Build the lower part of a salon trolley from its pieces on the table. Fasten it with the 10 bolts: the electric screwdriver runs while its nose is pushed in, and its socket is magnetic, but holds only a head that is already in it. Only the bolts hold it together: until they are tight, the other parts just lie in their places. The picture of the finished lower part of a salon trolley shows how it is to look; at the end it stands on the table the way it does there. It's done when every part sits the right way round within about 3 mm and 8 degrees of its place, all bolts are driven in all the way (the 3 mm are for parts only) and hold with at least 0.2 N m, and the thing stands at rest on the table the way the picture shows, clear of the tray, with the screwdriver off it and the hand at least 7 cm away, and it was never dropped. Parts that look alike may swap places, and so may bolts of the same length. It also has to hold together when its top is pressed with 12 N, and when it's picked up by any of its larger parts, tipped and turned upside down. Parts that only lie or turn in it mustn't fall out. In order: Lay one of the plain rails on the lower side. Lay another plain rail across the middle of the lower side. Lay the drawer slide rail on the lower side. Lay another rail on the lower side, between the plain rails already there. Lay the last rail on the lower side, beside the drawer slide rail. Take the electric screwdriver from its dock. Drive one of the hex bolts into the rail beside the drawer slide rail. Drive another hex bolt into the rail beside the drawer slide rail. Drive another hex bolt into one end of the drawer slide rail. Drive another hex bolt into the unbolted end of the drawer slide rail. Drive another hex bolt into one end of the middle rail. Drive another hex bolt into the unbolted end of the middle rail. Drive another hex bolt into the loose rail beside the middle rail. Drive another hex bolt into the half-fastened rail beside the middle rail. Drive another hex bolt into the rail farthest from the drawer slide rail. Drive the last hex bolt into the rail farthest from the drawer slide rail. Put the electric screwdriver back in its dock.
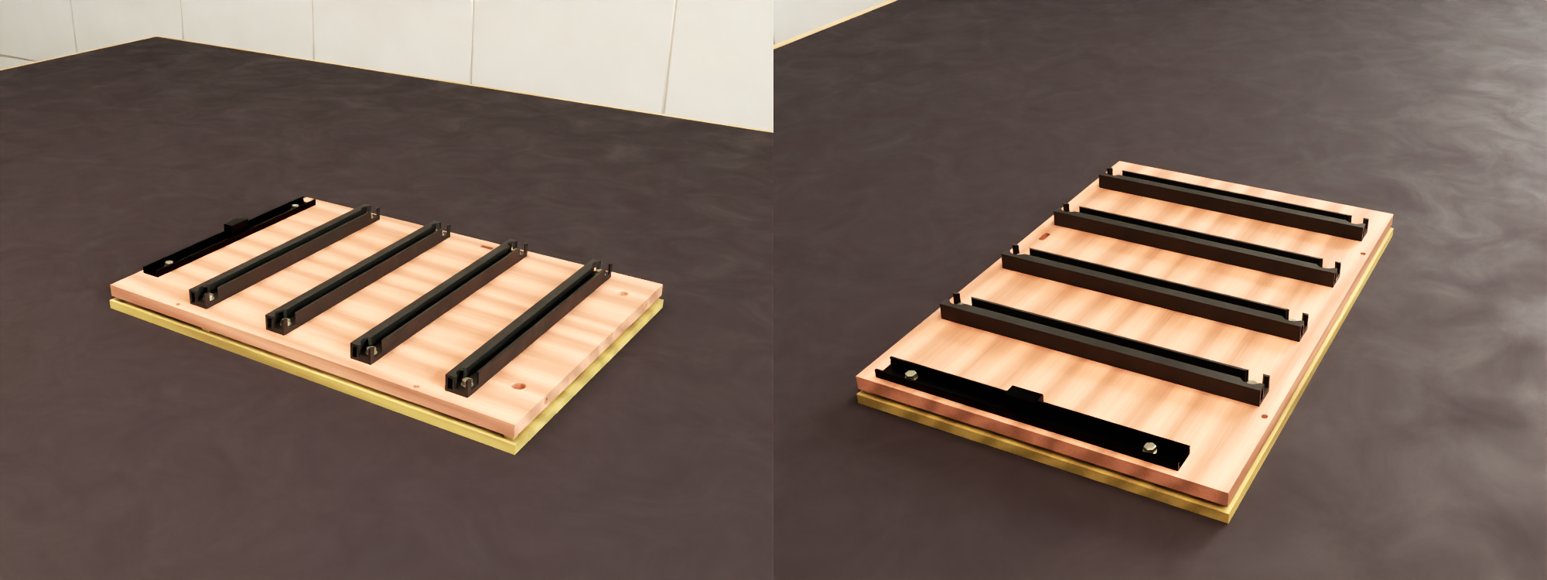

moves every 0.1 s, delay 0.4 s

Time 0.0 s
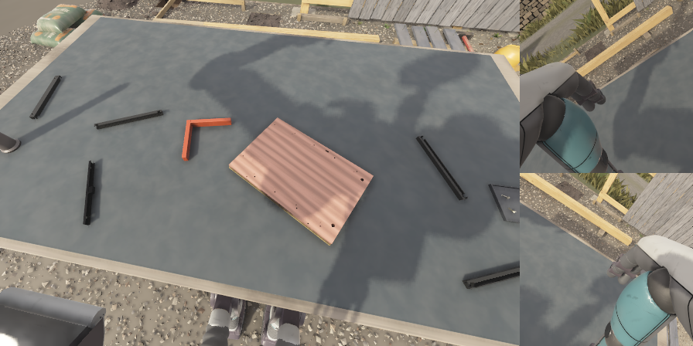C563 R606520336500600500517500599119t521487652i530630654m506630655e662540248 L466515358500600500483500401119t521514652i530370654m506370654e375534318 E510563

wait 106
R500499500 L500499500
R500496500e501495498 L500496500
R500491499e501488496 L500491499
R500486499e501483495 L500486499
R500482499e500480496 L500482499e501484498
R500478499e500477496 L500479500e501481498
R500475500501500500500e500473496 L500475500e501476497
R500471500e499469495 L500471500501500500500e501473497
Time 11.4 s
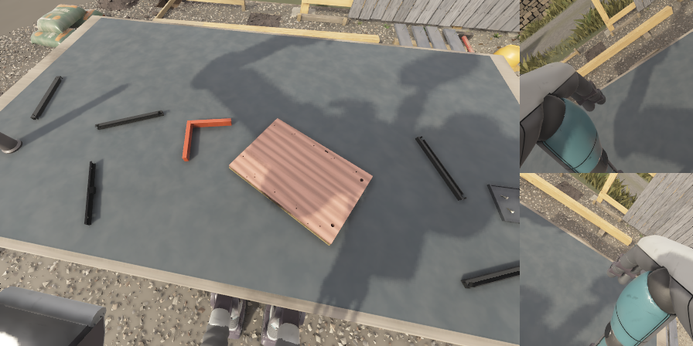C563 R606519337500600500517500599119t521487652i530630654m506630655e662538247 L466515358500600500483500401119t521514652i530370654m506370654e375533318 E510563

R500468500e499466496 L500468499e501470496
R500465500e498463496 L500465499e502467496
R500463500e498462495 L500463500e502465495
R500461499e497460494 L500461500e503464494
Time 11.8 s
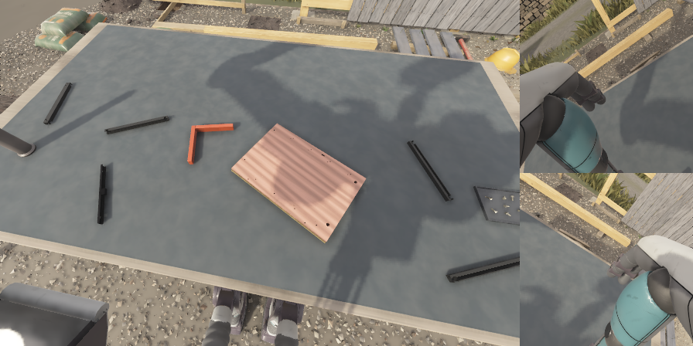C563 R606519339500600501517499599119t521487652i530630654m506630655e663538248 L466514360500600500483500401119t521514652i530370654m506370654e376534320 E510563

R500460499e497459493 L500460500e503464493
R500459499501500500500e496458492 L500459499e503463492
R500460499e495457490 L500460499e503464489
R500461499e494458489 L499461499501500500500e503465487
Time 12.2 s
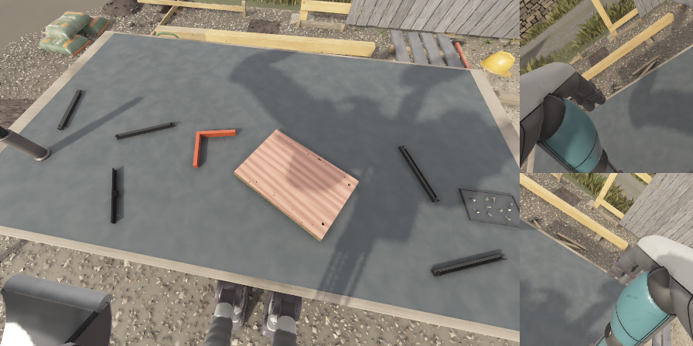C563 R607514341500600501517499599119t521487652i530630654m506630655e663532249 L467509362500600501483501401119t521514652i530370654m506370654e377530321 E510563

R500463499e493459488 L499463499e504466485
R500466500e492462487 L500466499e504468482
R500470500e491465486 L500470500e505471480
R500474500e490469486 L500474500e506476478
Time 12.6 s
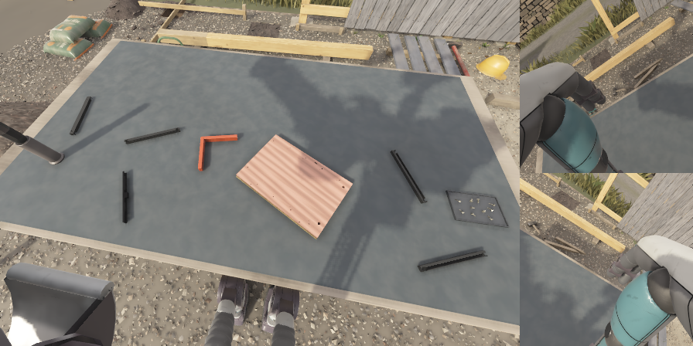C563 R607507343500600501517499599119t521487652i530630654m506630655e663524250 L467502364500600501483501401119t521514652i530370654m506370654e378523323 E510563

R500479501e489474486 L500479501e508482477
R500485501e488480487 L501485501e510488477
R500491502e487487489 L501491502499500500500e511494477
R500496502499500500500e487493491 L501496503e512500478
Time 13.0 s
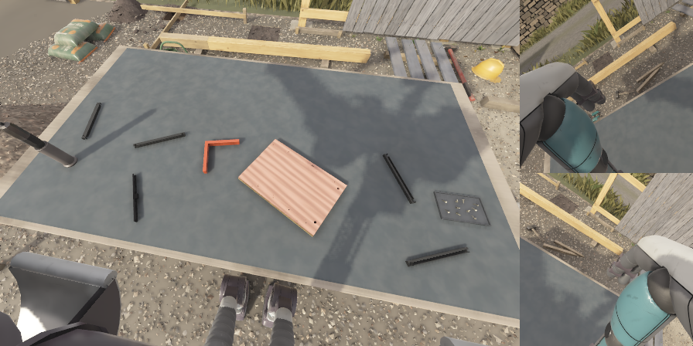C563 R608503347500600501517499599119t521487652i530630654m506630655e664516249 L468498368500600501483501401119t521514652i530370654m506370654e378518324 E510563

R500502503e487499493 L501502503e513505480
R500504502e488502494 L501504502499500501500e512507482
R500503501e490502494 Le510504484
Re491501495 L500500500e507502486
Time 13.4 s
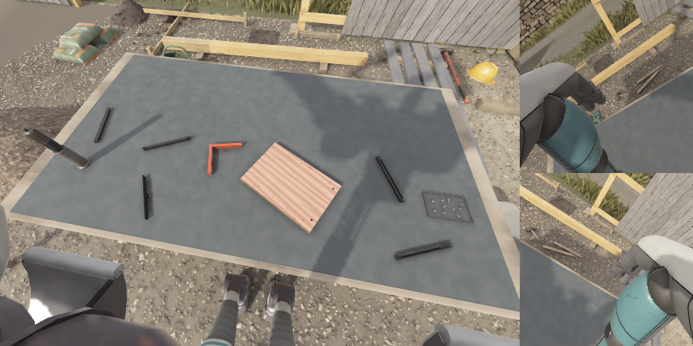C563 R609509352500600501517499599119t521487652i530630654m506630655e664520252 L469505373500600501483501401119t521514652i530370654m506370654e379525327 E510563

hold
hold
hold
hold
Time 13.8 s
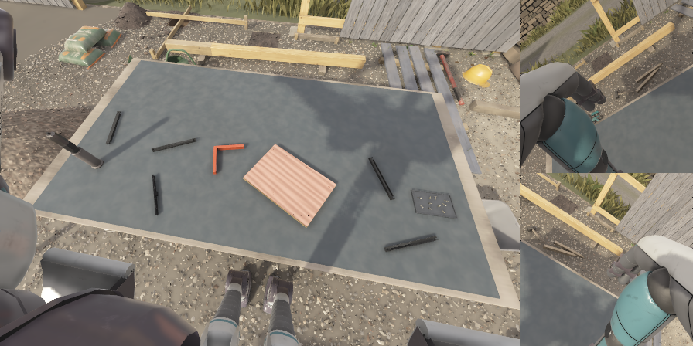C563 R610521359500600501517499599119t521487652i530630654m506630655e664532257 L470517380500600500483500402119t521514652i530370654m506370654e383538331 E510563

R500496500500500500500 E495503
R500498499 E479510
E462517
E457519
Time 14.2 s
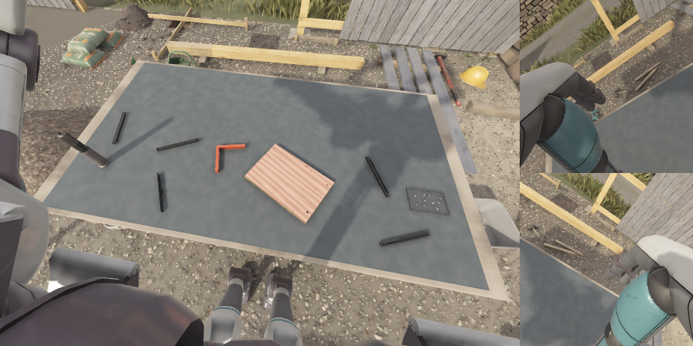C563 R610527362500600500517500599119t521487652i530630654m506630655e663537261 L470522384500600499483499402119t521514652i530370654m506370654e384543333 E510563

hold
hold
hold
hold
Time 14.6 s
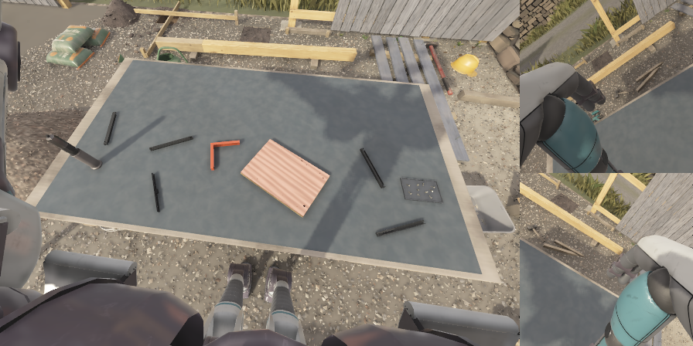C565 R602525370500600500510500599119t521487652i530630654m506630655e661536272 L460521382500600500489500401119t521514652i530370654m506370654e378542325 E506565

hold
hold
hold
hold
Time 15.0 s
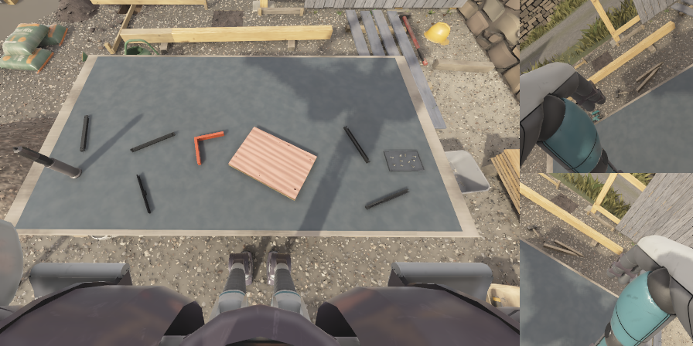C568 R587525381500600500500500600119t521487652i530630654m506630655e656535290 L445520378500600500500500400119t521514652i530370654m506370654e369541313 E500568

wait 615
B499502500
B496506500
B492512500
B488519500
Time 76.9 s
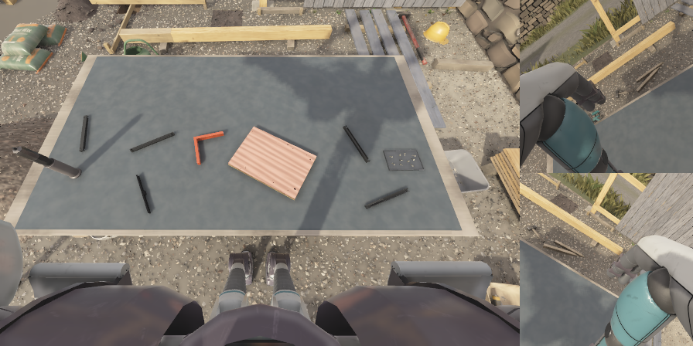C568 R587524381500600500500500600119t521487652i530630654m506630655e656535290 L445520378500600500500500400119t521514652i530370654m506370654e369541313 E500568

B485525500
B482529500
B480532500
B479534500
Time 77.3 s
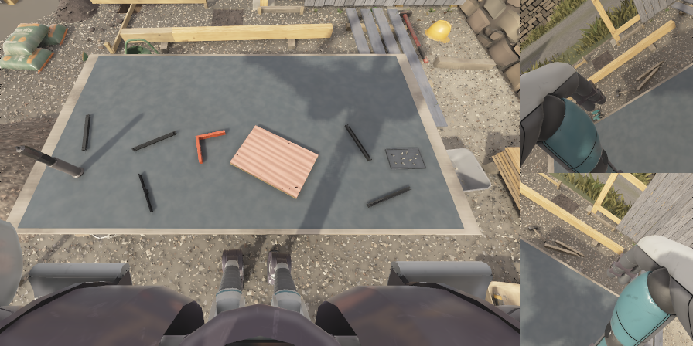C568 R586525381500600500500500600119t521487652i530630654m506630655e656535290 L445520377499600499500499400119t521514652i530370654m506370654e369541313 E500568

B478535500
B478535499
B479534499
B480532500
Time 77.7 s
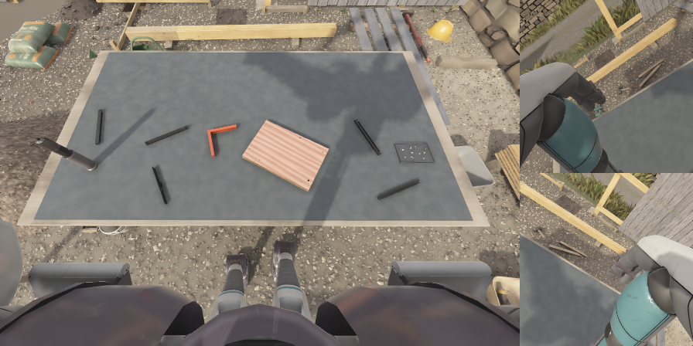C568 R587524381500600500500500600119t521487652i530630654m506630655e656535290 L445520378500600500500500400119t521514652i530370654m506370654e369541313 E500568

B482529500
B485524500
B488519500
B492513500
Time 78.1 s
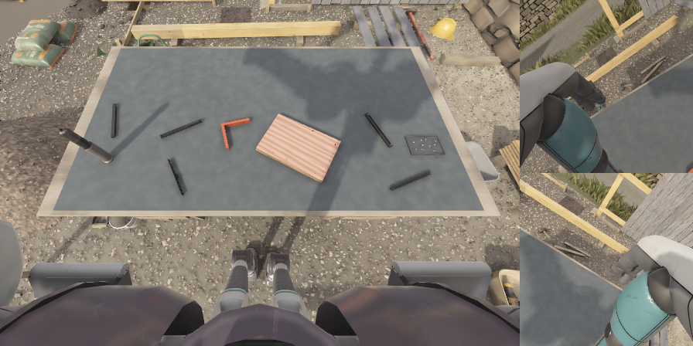C568 R587524381500600500500500600119t521487652i530630654m506630655e656535290 L445520378500600500500500400119t521514652i530370654m506370654e369541313 E500568

B496507500
hold
hold
hold
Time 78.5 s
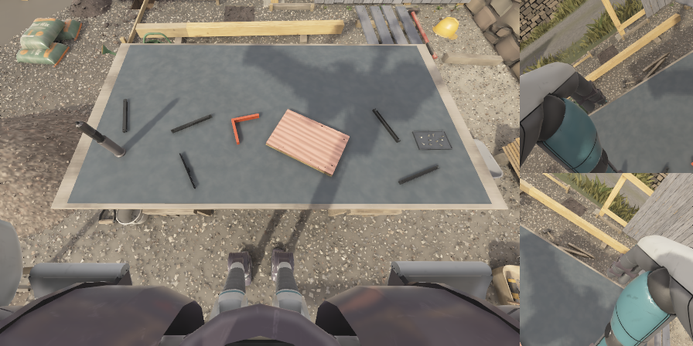C568 R587524381500600500500500600119t521487652i530630654m506630655e657535291 L445520378500600500500500400119t521514652i530370654m506370654e370541313 E500568

hold
hold
hold
hold
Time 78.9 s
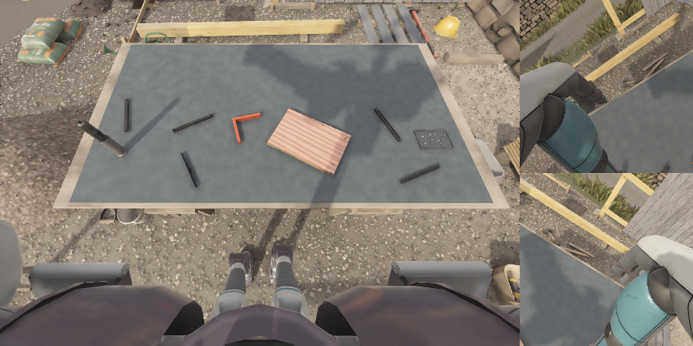C568 R587525381500600500500500600119t521487652i530630654m506630655e656535290 L445520378500600500500500400119t521514652i530370654m506370654e368541312 E500568

hold
hold
hold
hold
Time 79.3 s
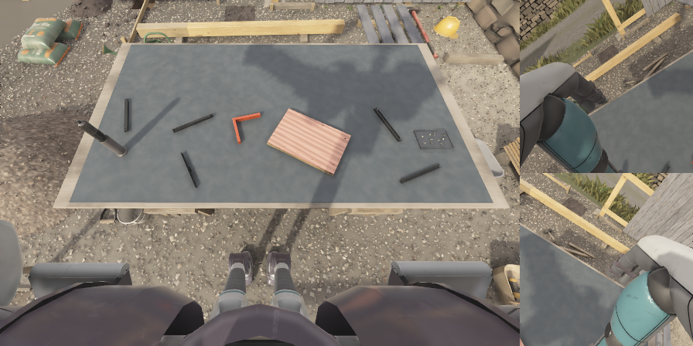C568 R587524381500600500500500600119t521487652i530630654m506630655e656535290 L445520378500600500500500400119t521514652i530370654m506370654e369541313 E500568

hold
hold
hold
hold
hold
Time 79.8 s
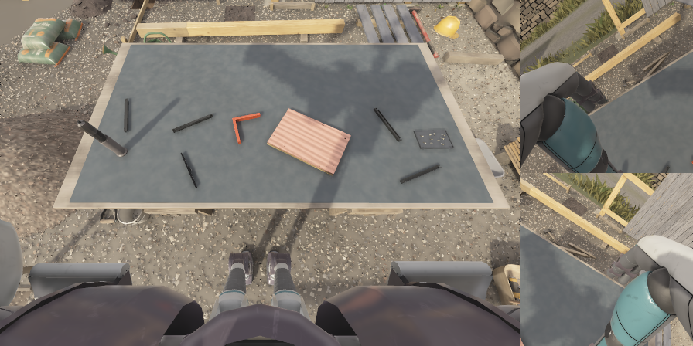C568 R587524381500600500500500600119t521487652i530630654m506630655e656535290 L445520378500600500500500400119t521514652i530370654m506370654e369541313 E500568

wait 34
R498501500500500502500
R495502501500500504500
R492503502500500506500
R488503502500500508500
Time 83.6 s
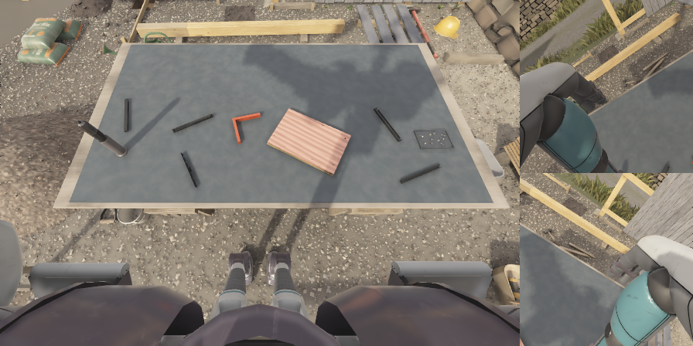C568 R587524381500600500500500600119t521487652i530630654m506630655e656535290 L445520378500600500500500400119t521514652i530370654m506370654e369541313 E500568

R485504502499500511500e502503497
R483505502499500513500
R480503502499500516500
R477502501498500519500e502507495
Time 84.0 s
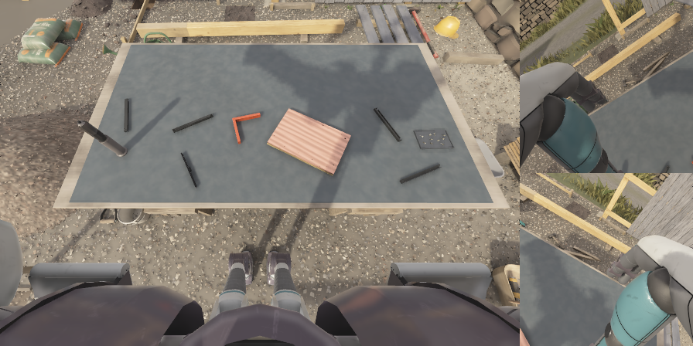C568 R583525381492600500500500600119t521487652i530630654m506630655e656537290 L445520378500600500500500400119t521514652i530370654m506370654e369541313 E500568

R475501501497501521500
R474498501496502524500e503508493
R473496501495502527500
R474491500493503529500e504510492
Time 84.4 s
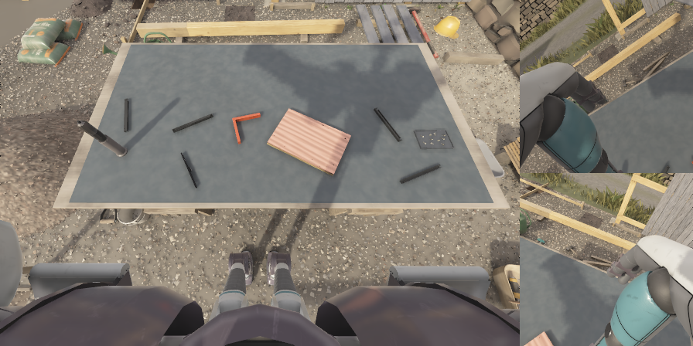C568 R575526382473596498499502600119t521487652i530630654m506630655e656539289 L445519377500600500500500400119t521514652i530370654m506370654e369541313 E500568

R475488500491504531500
R478483501490505533500e504511490
R482478502488506536500
R488474503486507538500e505511487
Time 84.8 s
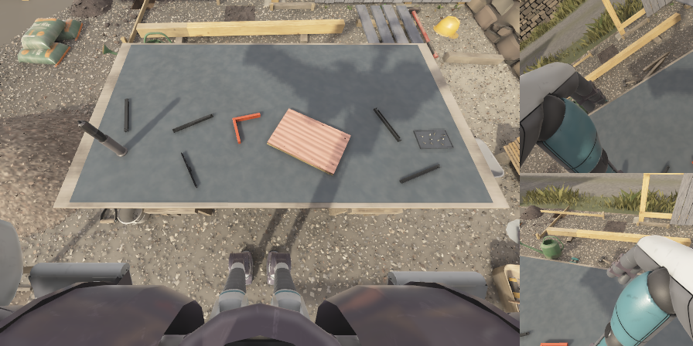C568 R560524382437577492500510599119t521487652i530630654m506630655e658543286 L445520378500600500500500400119t521514652i530370654m506370654e369541313 E500568

R494472506484507540500
R501468509482508541500e505512488
R508467512479508542500e505511487
R514466513478507544500
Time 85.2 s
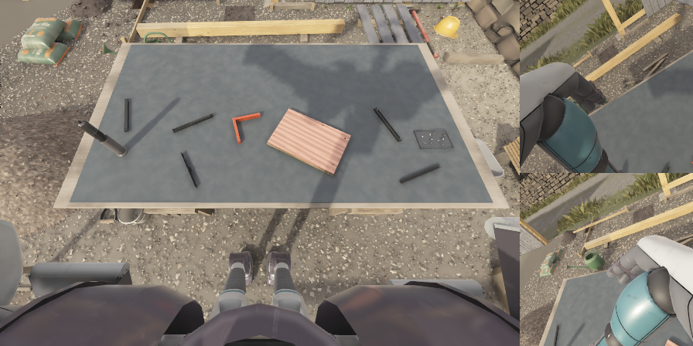C568 R552515382410542488499525597119t521486652i530630654m506630655e658547284 L445520378500600500500500400119t521514652i530370654m506370654e369541313 E500568

R520465514477507545500e503511488
R525470515475506546500
R531475517474505547500e503510489
R537483520473504547500
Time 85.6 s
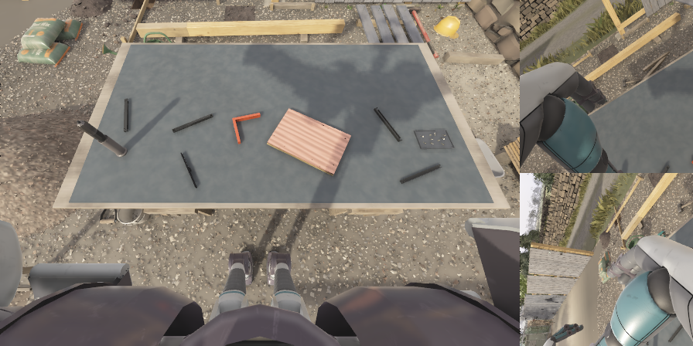C568 R553496387404474498484550585119t521486652i530630654m506630655e660553278 L445519377500600500500500400119t521514652i530370654m506370654e369541313 E500568

R543492523472503547500
R547502523472503548500
R549512523472503548500
R550520523472504547500
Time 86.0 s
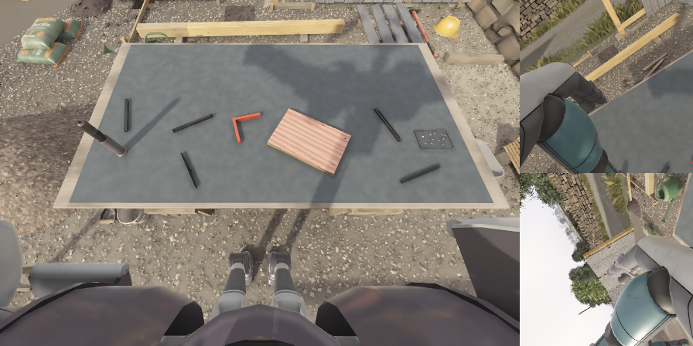C568 R565484395434428520457559568119t521486652i530630654m506630654e661556274 L445519377500600500500500400119t521514652i530370654m506370654e369541313 E500568

R549528521473505545500
R544536518474506543500e501506492
R539544514474506541500
R533550511474507539500e501505494
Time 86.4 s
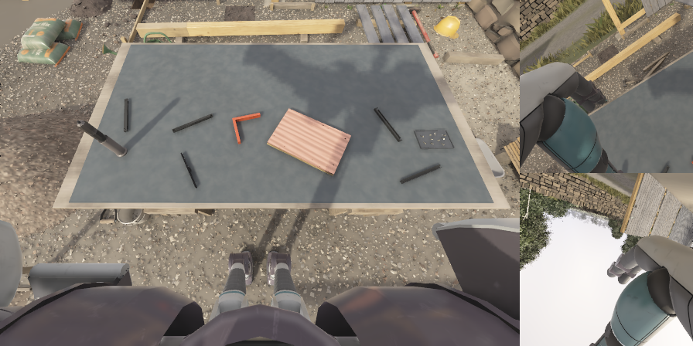C568 R588485406492418556423541548119t521486652i530630654m506630654e662561270 L445519377500600500500500400119t521514652i530370654m506370654e369541313 E500568

R528556506473507536500e500505495
R521560500473507534500
R515562494473508532500
R510564489473509530500e501503496
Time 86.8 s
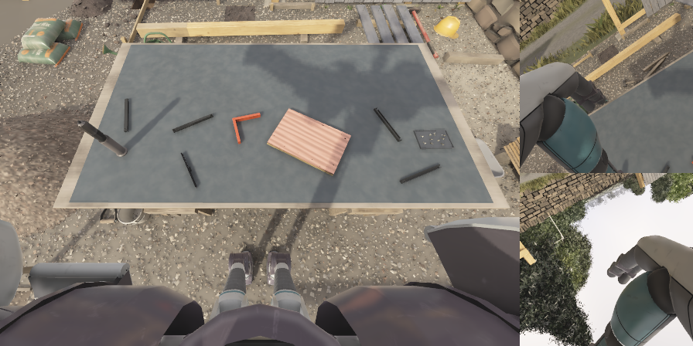C568 R608503415539455581411506546119t521486652i530630654m506630654e663563267 L445520378500600500500500400119t521514652i530370654m506370654e369541313 E500568

R508561485473509529500
R509559484474509528500e500505496
R513554484476510526500
R515551484477510525500e499507497
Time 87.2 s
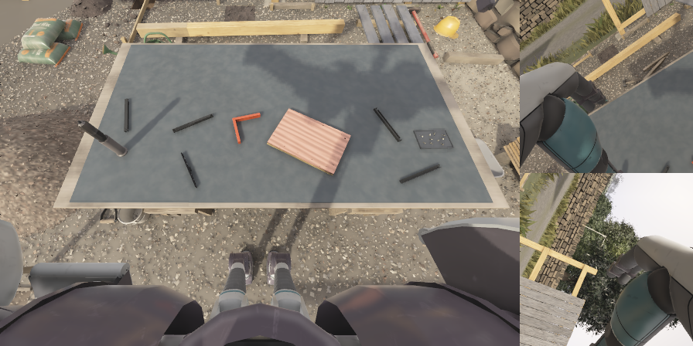C568 R618535413557519580421483560119t521486652i530630654m506630654e663565263 L445520378500600500500500400119t521514652i530370654m506370654e368541313 E500568

R517545485479510524500
R516541485480510523500e498507498
R515535485482510521500
R513531485483510520500e498507498
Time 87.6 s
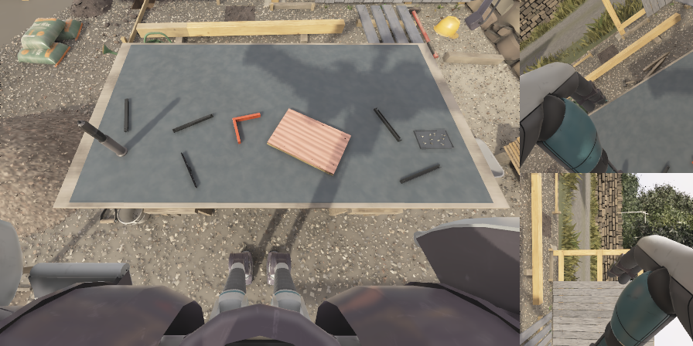C568 R622558406552560561436480574119t521486652i530630654m506630654e664566262 L445520378500600500500500400119t521514652i530370654m506370654e369541313 E500568

R511527485485509518500
R508522486486508516500
R506518487488507514500e499505499
R504515488489506513500
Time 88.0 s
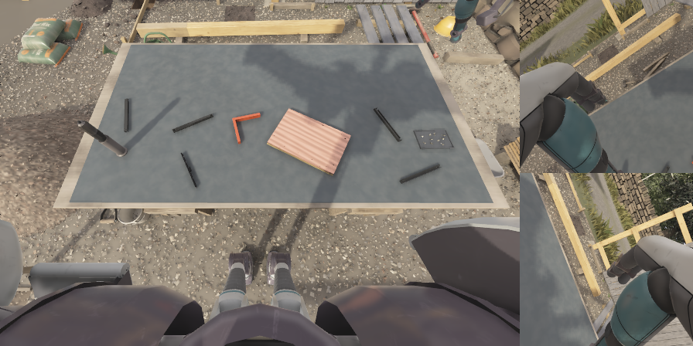C568 R628578397531590530456485589119t521486652i530630654m506630654e663570259 L445520378500600500500500400119t521514652i530370654m506370654e369541313 E500568

R503513489491505511500
R503508491493504509500
R502508492494503507500
R502505494495502505500
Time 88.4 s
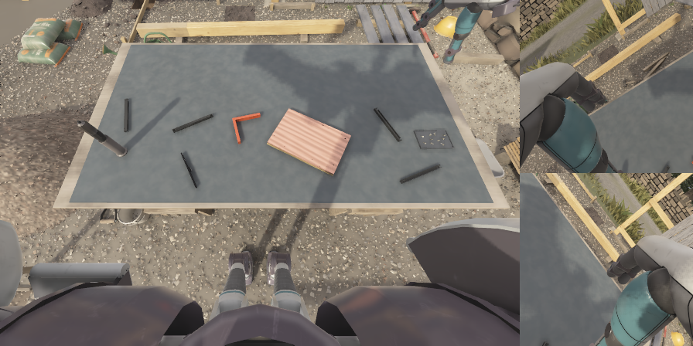C568 R630587390512599511468494595119t521486652i530630654m506630654e663571258 L445520377500600500500500400119t521514652i530370654m506370654e369541313 E500568

R501503496497502503500
hold
R500500500499500500500
hold
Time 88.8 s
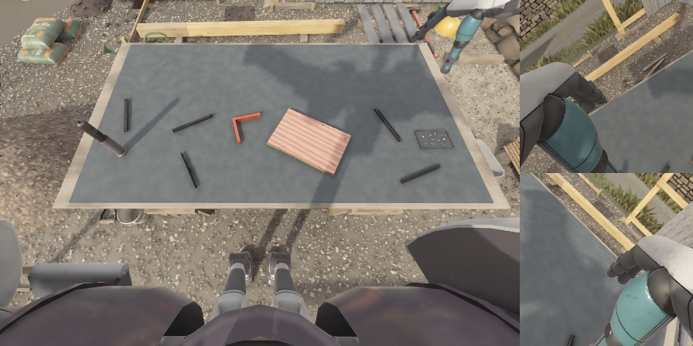C568 R630590387501600501473499596119t521486652i530630654m506630654e663572257 L445519377500600500500500400119t521514652i530370654m506370654e369541313 E500568

R500500500
hold
R500500500
hold
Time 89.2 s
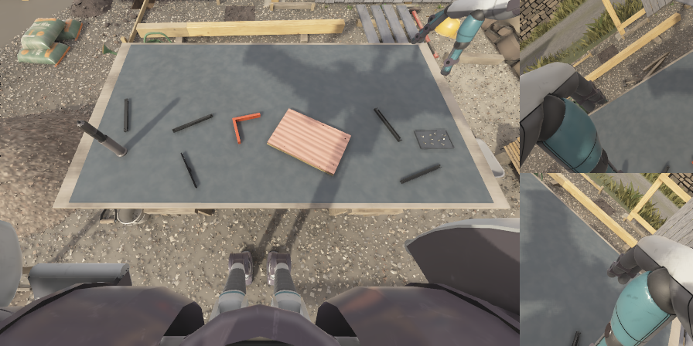C568 R630590386500600500474500596119t521486652i530630654m506630654e663571257 L445519377500600500500500400119t521514652i530370654m506370654e369541313 E500568

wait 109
Li499500500m500502500
Li497500500m500524498
Li494500500m500554482
Li493500499m502566454
Lm503547449
Lm502520464
